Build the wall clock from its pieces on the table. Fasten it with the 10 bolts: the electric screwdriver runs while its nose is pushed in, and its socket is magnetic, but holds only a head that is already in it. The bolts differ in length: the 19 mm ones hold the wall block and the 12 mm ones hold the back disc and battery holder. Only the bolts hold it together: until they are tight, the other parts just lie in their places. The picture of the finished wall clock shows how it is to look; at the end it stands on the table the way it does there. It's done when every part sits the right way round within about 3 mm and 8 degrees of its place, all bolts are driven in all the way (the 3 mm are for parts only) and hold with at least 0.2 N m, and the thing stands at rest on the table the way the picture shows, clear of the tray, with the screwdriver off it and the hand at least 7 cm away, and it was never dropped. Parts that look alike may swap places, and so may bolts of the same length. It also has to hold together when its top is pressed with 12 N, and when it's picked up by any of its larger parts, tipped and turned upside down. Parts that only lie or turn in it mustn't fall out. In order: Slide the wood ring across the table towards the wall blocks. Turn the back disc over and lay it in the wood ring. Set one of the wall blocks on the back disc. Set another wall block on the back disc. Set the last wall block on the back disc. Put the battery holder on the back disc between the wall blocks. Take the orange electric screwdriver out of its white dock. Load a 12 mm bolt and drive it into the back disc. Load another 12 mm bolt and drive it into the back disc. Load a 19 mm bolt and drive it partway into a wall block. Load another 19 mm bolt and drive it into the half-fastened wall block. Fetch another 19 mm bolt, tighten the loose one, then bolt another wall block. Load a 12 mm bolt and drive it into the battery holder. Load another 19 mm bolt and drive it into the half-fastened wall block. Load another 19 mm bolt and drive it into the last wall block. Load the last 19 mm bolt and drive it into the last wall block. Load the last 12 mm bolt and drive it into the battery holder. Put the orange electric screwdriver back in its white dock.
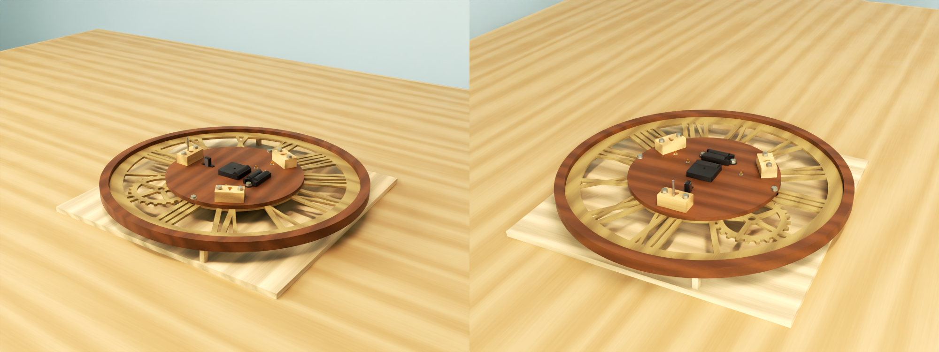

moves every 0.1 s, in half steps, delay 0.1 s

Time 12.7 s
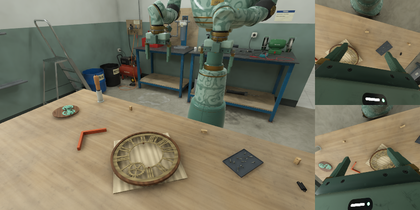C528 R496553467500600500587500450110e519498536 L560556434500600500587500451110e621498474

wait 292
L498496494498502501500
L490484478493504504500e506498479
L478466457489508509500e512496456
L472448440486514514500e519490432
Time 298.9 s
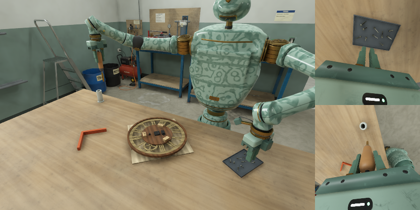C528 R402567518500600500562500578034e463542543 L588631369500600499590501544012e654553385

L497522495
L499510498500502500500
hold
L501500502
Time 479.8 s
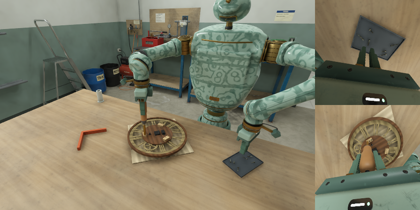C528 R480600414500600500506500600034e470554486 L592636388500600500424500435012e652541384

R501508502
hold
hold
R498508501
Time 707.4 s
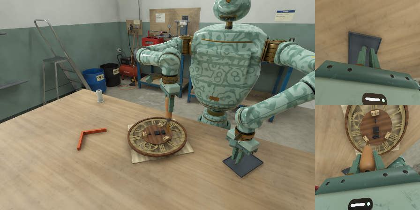C528 R509595411500600500470500595034e476547476 L580638377500600499461501592012e640543384

L499510498500528500500
L500512500500514500500
L499510503
L501506502500502500488
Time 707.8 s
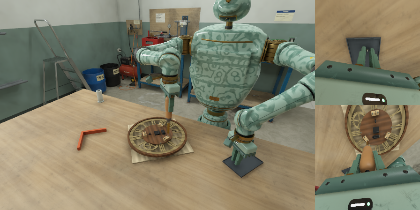C528 R509595411500600500470500595034e476547476 L579640376500600499474501597012e639545384

L501502502
hold
hold
hold
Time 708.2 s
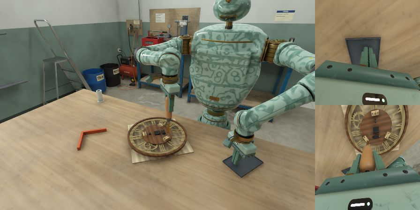C528 R509595411500600500470500595034e476547476 L579641377500600499475501597002e639545384

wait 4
L500498500
L500496500
L500494500497500509500
L501494502494500521500e539494498
L504494502493500529500
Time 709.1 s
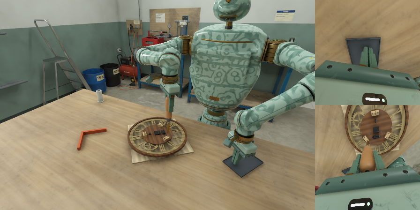C528 R509595411500600500470500595034e476548476 L579640376496600498474501597002e642544384

L504494502492500534500
L503494501491500537500
L504498502491500537500
L504498502489500538500
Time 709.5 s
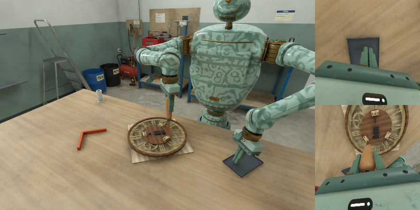C528 R509595411500600500470500595034e476548476 L580639377471595492474501597002e658547385

L501500502489500538500
L501500502491500537500
L503500501491500537500
L503500501489500538500
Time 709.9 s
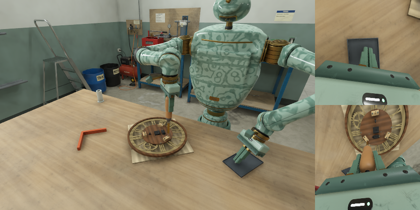C528 R509595411500600500470500595034e476548476 L581639377449585486474500597002e669553388

L501500502489500538500
L503502501491500533500e553564547
L504502499492498527500
L504502499493498522500
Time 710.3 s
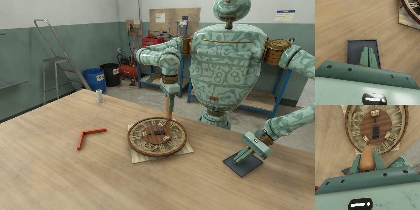C528 R509595411500600500470500595034e476548476 L581640377427566480474500597002e683568399

L502502499494500516514
L502502499497500509510
hold
hold
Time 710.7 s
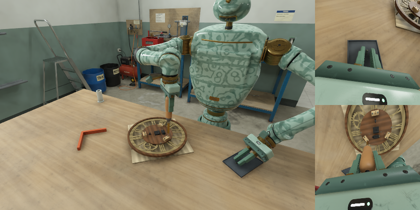C528 R509595411500600500470500595034e476548476 L582640377421558478474501597013e686572403

hold
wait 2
L501496502
L501494502
L504490502501500494500e501490497
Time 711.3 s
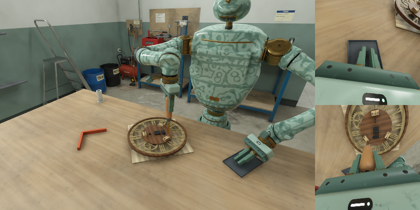C528 R509595411500600500470500595034e476548476 L582640377421558478474501596012e686572403

L507488503504500485500
L507490503507500471500e485464474
L507492503511500459500
L508496504514500450500
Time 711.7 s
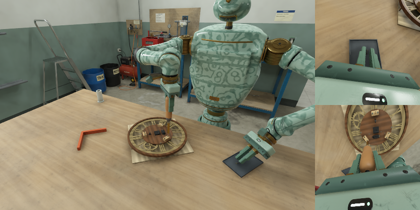C528 R509595411500600500470500595034e476547476 L583638377434573481473501596012e683565398

L509496503516500444500
L509496503516500444500
L508494504516500444500
L509494503514500445500
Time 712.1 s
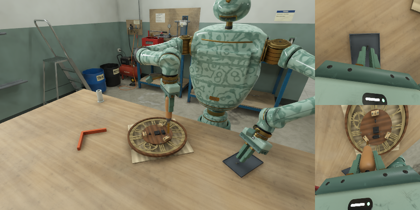C528 R509595411500600500470500595034e476547476 L584637377463592489473501596012e673559391

L509492503513500448500
L507492503511500459500
L504492502508500473500
L503496501504500485500
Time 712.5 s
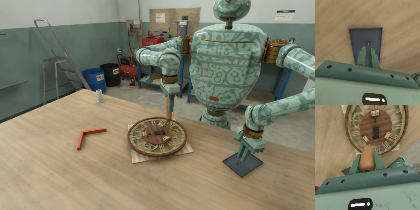C528 R509595411500600500470500595034e476547476 L586636378497600499474500597012e654553385

L501498502
hold
hold
hold
hold
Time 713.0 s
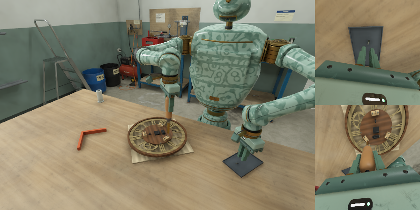C528 R509595411500600500470500595034e476547476 L586636378500600499474501597012e653553385

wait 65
L500500500
L497504499
L494512499
L494518499500498500500
L494520499499496498500
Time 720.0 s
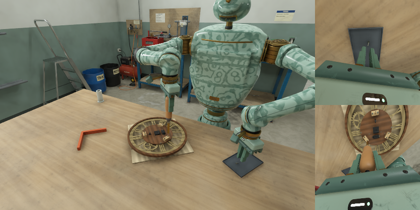C528 R509595411500600500470500595034e476547476 L585638378500600499474500597012e651554385

L497518499
L500514500
L500510500
L500506500
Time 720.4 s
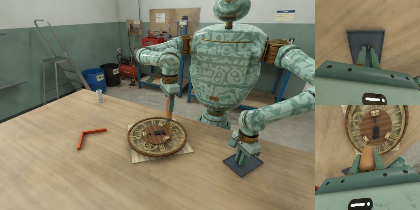C528 R509595411500600500470500595034e476547476 L584641377501600499472501596012e650556385

hold
hold
L501498502500500500488
hold
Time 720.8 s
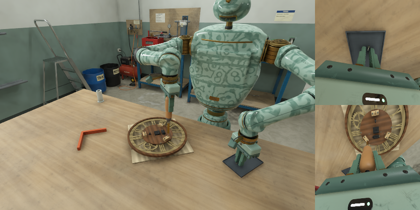C528 R509595411500600500470500595034e476547476 L584642377500600499472501596010e649557385

hold
hold
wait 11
R501496502
R501490502 L500492500499500503500
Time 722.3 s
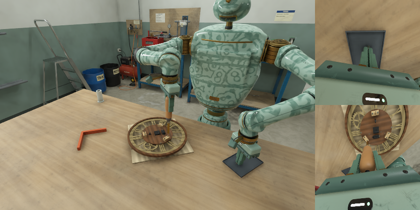C528 R509595411500600500470500595034e476547476 L584642377500600499472501596002e649557385

R503482501 L497484502500502507500
R509472496 L487476506502506518500
R519468492 L477472508504510528500
R531466484 L468472509506514542500
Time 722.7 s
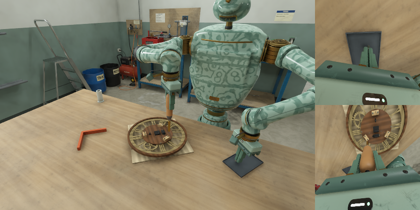C528 R510591411500600500470500595034e477545475 L582638378491600500475498597002e653556385

R539470476 L457472512506516552500
R548474471 L451472513503516555500
R553480467 L450474514503516558500
R556480465 L450472514501516559500
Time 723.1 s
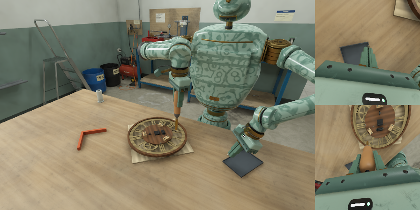C528 R519585405500600501470500595034e482540468 L573633380456590506490488599002e663560388

R559478466 L451470513499514560500
R559478466 L453468517498514562500
R557480467 L455466518497512560500
R557482467 L455464516495510561500
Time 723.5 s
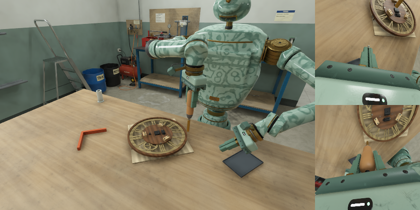C528 R532581397500600501470499595034e493537459 L563626384424563513507488599002e671568393

R557480467 L456466513494508559500
R554482469 L457470512493504555500
R547486473 L462476511495502547500
R534494479 L467486508496500534500
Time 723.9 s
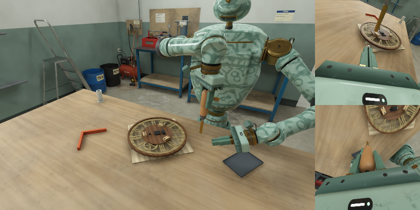C528 R544578390500600501470499595034e505534452 L553620386406529516516497599002e671585402

R522500486 L471492507497500521500
R510506493 L480496506
R504506499 L486500504
hold
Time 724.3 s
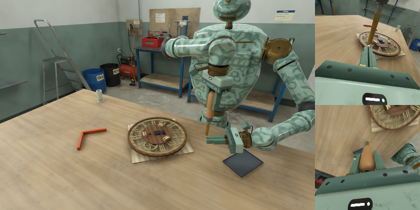C528 R548579387500600500470500595034e512534449 L548619387403517516516501599002e666595408

R501498502
hold
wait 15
R501500502
R499504503
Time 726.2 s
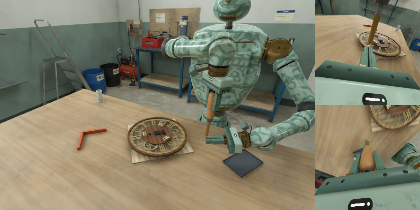C528 R548579387500600500470500595034e512534449 L548619387403517516516500599002e665595408

R499508503
R499510503 L501498502
R501510502
R501506502
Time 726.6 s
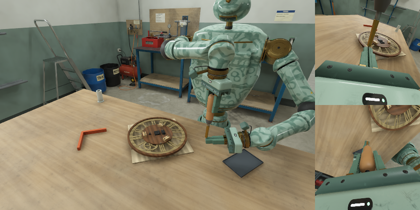C528 R548582387500600500470500595034e511536449 L548619387403517516516500599002e666595408

R503502501500518500500
R502500499500554500500
R503500498500582500500 L500494500499500503500
R503500498500590500500
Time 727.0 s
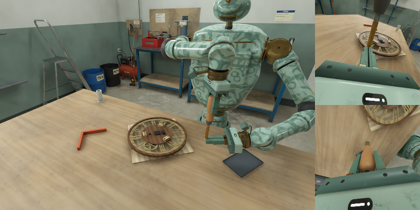C528 R548582387500600501505499600034e512534449 L548619387403517516516501599001e666595408

R503500498500592500500
R500500500499592498500 L499496503
R500500500499592498500
R501500502499592498500
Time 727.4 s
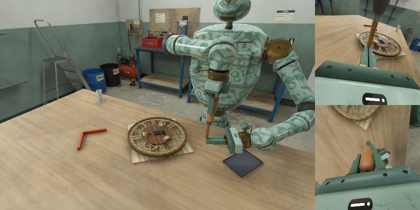C528 R548582387500600501568499573034e513529450 L548619387403517515516501599002e666595408

R506500501498592501500
R506500501498592501500
R501498502499592498500e502472506
R497498502498592497500 L498496501e499498498
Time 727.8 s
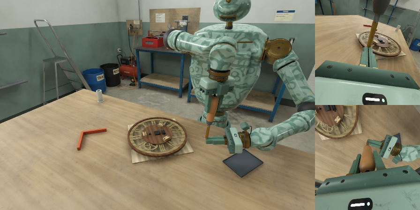C528 R548582387499600500599501512034e515523450 L548619387403516516516501599002e666596408

R498500501499556498500
R499494503499484498500
R503504505500428500500
R498502501499410498500
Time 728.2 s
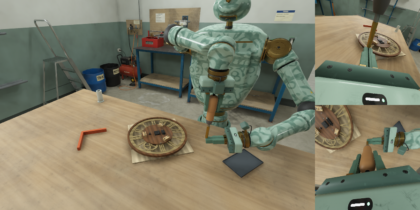C528 R548582387500600500599500513034e514522451 L548619387403516516516501599001e665595408

R497502499501408497500
R500498500502408499500
R501498502500406500500
R501500502499406498500
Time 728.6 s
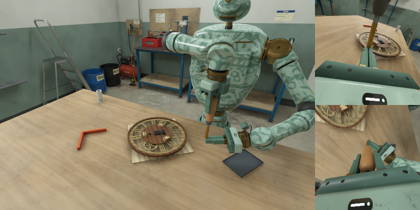C528 R548583387500600500567500574034e512528450 L548619387403516516516501599002e665595408

R499498503499408498500
R501498502500408500500
R503496501500408500500
R503498501500408500500
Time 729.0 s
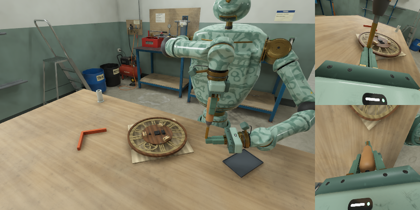C528 R548583387500600501504499600034e512534449 L548619387403516516516501599002e665595408

R498498501499426498500
R498498501499462498500
hold
R504498502498500501500
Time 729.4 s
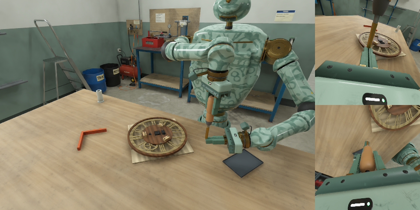C528 R548583387501600501470499595034e512537449 L548619387403516515516501599001e665595408

hold
hold
hold
hold
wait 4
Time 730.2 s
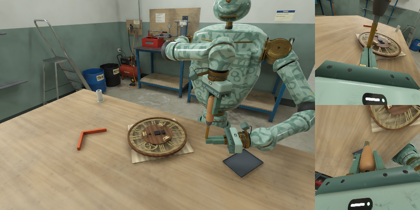C528 R548583387500600501470499595034e512537449 L548619387403516516516501599001e665595408

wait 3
L501500502500500500514
L501500502500500500506
hold
hold
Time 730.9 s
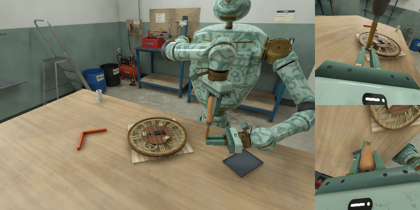C528 R548583387500600500470500595034e512537449 L548619387403516516516501599006e666595408

R500492500
R500486500
R501476502
R499468503
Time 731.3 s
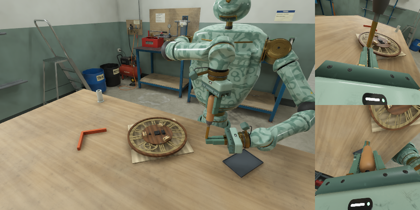C528 R548582387500600501470499595034e512536449 L548619387403516516516501599005e666595408

R499468503
R501476502
R501484502
hold
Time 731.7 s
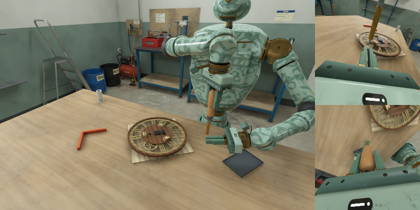C528 R548576387500600500470500595034e513532449 L548619387403516516516501599005e666595408

hold
hold
hold
hold
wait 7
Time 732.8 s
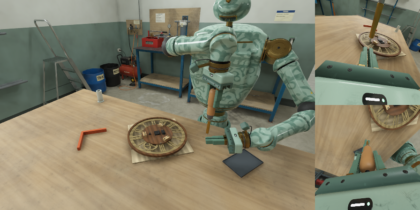C528 R548576387500600500470500595034e513532449 L548619387403516516516501599005e666595408

R499496503 L503496501500500500507
R494496506 L512494499
R483498514 L525490498
R466504525 L543486496
R450512536 L557480491
